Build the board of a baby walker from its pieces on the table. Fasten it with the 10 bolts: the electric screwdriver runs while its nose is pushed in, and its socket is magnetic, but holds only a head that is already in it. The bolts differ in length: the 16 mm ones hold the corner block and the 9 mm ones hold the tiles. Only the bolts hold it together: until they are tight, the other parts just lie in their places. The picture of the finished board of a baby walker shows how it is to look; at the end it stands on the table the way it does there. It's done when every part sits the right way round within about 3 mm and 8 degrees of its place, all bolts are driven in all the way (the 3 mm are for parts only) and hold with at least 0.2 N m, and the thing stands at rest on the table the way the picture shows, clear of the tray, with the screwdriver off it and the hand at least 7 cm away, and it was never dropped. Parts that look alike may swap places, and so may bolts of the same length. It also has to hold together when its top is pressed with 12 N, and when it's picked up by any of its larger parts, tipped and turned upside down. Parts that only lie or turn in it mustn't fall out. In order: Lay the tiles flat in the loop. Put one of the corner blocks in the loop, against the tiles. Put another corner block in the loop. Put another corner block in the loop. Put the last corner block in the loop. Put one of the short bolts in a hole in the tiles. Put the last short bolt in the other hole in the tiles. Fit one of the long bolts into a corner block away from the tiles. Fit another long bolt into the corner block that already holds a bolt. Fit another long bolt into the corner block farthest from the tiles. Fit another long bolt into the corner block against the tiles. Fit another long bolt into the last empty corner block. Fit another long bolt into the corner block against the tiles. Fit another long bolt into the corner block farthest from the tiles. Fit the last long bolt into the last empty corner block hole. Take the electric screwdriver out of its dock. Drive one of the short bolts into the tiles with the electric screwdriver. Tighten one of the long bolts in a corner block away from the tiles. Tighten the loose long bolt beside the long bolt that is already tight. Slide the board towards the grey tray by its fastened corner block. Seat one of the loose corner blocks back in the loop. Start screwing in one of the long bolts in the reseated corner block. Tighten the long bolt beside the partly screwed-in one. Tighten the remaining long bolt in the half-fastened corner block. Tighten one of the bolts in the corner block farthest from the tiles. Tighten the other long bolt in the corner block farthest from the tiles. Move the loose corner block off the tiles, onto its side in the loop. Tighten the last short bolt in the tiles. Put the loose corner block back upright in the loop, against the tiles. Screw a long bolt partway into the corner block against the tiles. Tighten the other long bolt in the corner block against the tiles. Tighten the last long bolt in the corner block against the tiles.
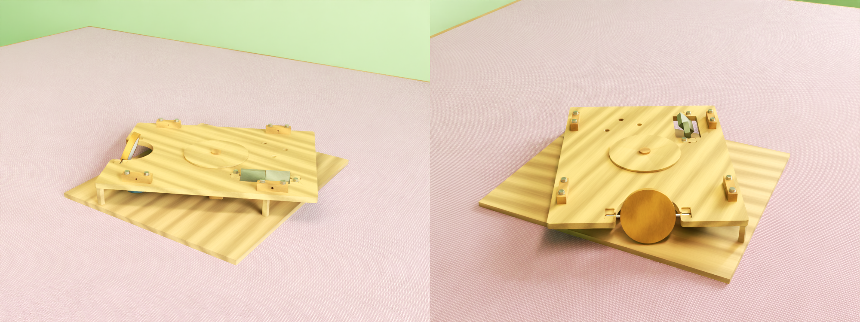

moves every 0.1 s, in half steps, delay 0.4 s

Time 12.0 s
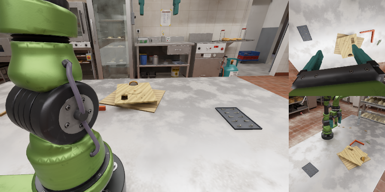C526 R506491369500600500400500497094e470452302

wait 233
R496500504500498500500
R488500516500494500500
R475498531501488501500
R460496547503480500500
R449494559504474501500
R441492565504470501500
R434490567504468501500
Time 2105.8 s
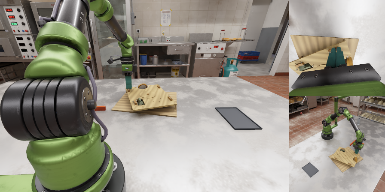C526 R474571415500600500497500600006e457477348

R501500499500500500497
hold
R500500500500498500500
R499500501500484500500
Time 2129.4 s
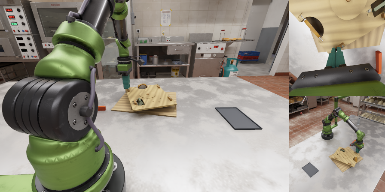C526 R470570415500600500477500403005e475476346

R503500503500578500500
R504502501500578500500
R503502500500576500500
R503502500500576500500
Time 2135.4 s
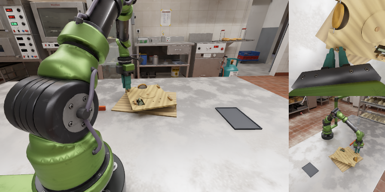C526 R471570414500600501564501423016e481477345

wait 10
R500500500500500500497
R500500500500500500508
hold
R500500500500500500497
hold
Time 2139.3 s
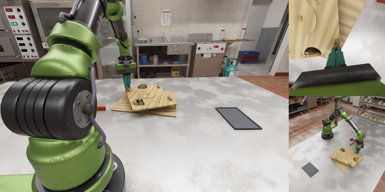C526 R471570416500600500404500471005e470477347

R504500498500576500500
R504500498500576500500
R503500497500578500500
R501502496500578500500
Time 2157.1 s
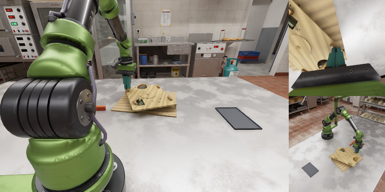C526 R472571414500600502405499531005e464475346

R504528490
R502524491
R502520491
R501516493
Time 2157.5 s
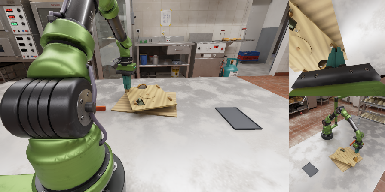C526 R472571414500600502405499532005e464475346

R501512493
R503510494
R501506496
R501502496
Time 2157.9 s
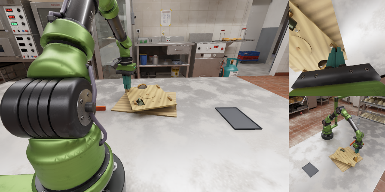C526 R472571414500600502405499532005e464475346

R500500497
hold
hold
hold
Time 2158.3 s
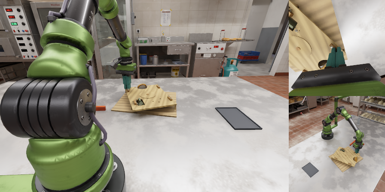C526 R472571414500600502405500532005e464475346

hold
hold
hold
R500500497497500500514
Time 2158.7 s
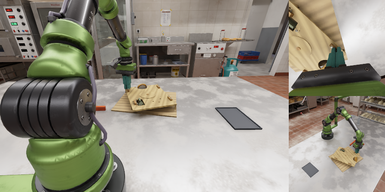C526 R472571414500600501405500532005e464475346

R500500497497500500506
hold
R501500499
hold
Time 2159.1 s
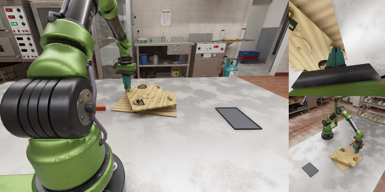C526 R472571414500600501405500532005e464475346

hold
hold
hold
hold
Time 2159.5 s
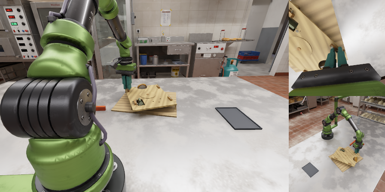C526 R472571414500600500405500532011e464475346

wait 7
R500498500500494500500
R500498503500484500500
R500498503500476500500
R500500500500470500500
R501500501500466500500
R501500501500464500500
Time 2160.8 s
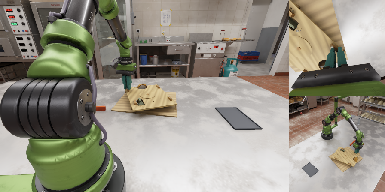C526 R472571414500600500405500531011e464475346

R500500500500466500500
R500500500500466500500
R500500500500466500500
R500500500500466500500
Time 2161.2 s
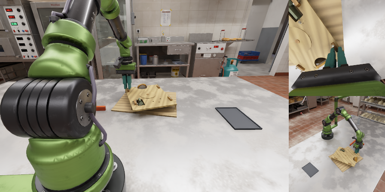C526 R472571414500600500401500510011e466475346

R500500500500466500500
R499500501500466500500
R497500500500466500500
R501500499500466500500
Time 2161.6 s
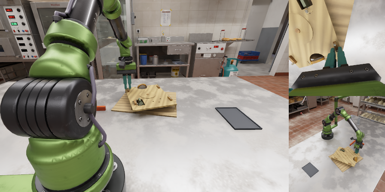C526 R472570414500600500401500484011e468475346

R500500497500466500500
R500502497500466500500
R500502500500466500500
R501500501500468500500
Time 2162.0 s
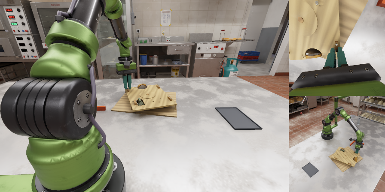C526 R472571415500600500408500460011e469475346

R499500501500474500500
R499500501500480500500
R500500500
R501500499500496500500
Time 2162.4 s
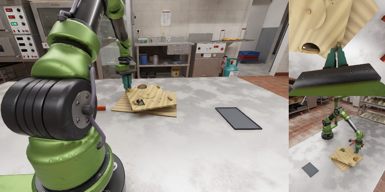C526 R472571414500600500421500438011e471475346

hold
hold
hold
hold
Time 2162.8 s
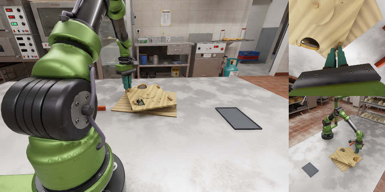C526 R472571414500600500432500427011e472476346

hold
hold
hold
hold
hold
hold
hold
R500500500500500500489
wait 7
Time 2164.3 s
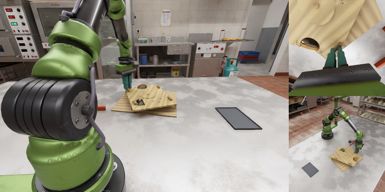C526 R472571414500600500432500427006e472475346

hold
hold
hold
hold
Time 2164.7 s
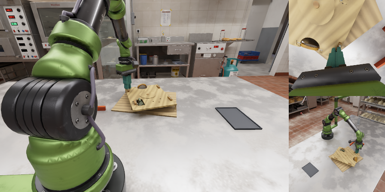C526 R472571414500600500432500427004e472475346

hold
R499502501
R499504501
R500506500
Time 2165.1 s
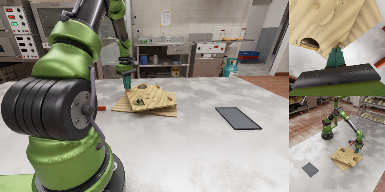C526 R472571414500600500432500427004e472475346

R500510500
R500514500
R499516499
R499518499
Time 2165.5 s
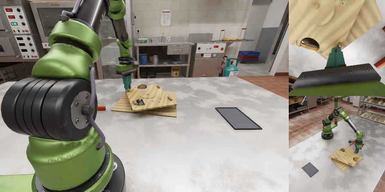C526 R472571414500600500432500427004e472476346

R499520499
R498522496
R498524496
hold
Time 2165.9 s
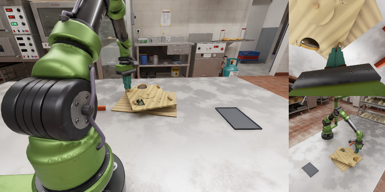C526 R472571414500600500432500427005e472475346

hold
hold
hold
hold
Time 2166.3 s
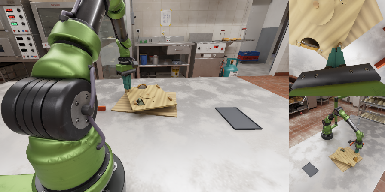C526 R472571414501600501432501427005e472475346

R498526496
R497528497
R497530497
R498532496
R498534496
hold
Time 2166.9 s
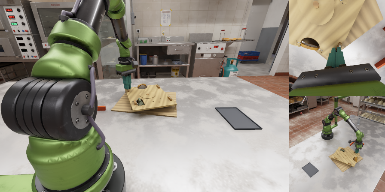C526 R472571414501600501432501427005e472475346

hold
hold
hold
hold
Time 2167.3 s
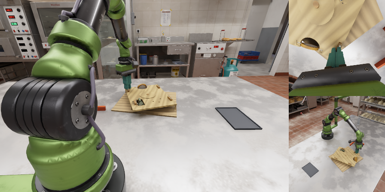C526 R472571414501600501432501427005e472475346

R498534496497508500500
R500534494497520500500
R500534494499528501500
R500534494499530501500
